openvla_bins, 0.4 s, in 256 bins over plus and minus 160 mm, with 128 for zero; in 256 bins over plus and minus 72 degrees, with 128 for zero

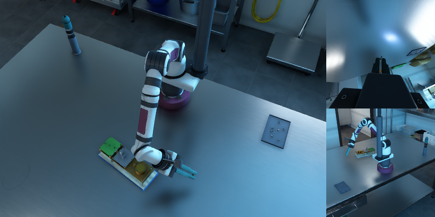R 107 242 1090, 71 44 55, 40 -90 20, 6. Camera 1128, 0 -58 -82

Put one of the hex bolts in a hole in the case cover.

60 121 122 113 142 129 0
